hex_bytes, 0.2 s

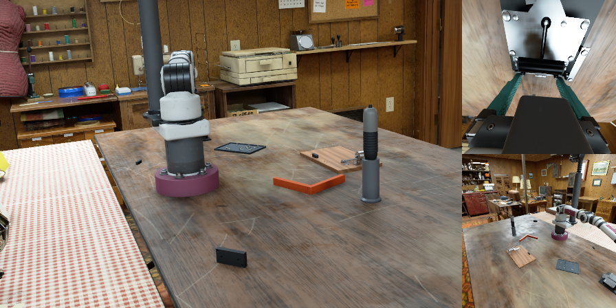R -189 433 2077, -8 95 30, -96 0 -27, 76. Camera 450, -2 25 97, 100 7 0

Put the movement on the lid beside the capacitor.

8388117FE8008008000E1
